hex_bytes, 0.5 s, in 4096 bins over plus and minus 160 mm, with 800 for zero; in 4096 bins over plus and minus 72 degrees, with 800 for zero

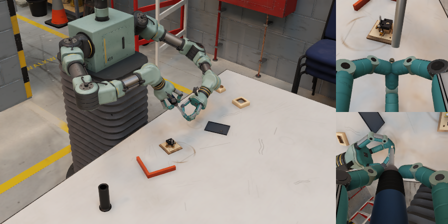R 42 1003 1563, 43 82 38, -90 43 10, 24, tips 0 -21 145, 17 9 144, -17 10 145. L 106 1130 1616, -54 47 -70, -83 -44 35, 0, tips 0 6 134, 7 -4 133, -6 -4 133. Base. Camera 1204, 1 56 83, 100 -2 0

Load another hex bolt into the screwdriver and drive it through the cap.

7E482C83E8117FB7E9F03800800800800800800800800800800800800800800800FFF800800800800800800800800800800800800
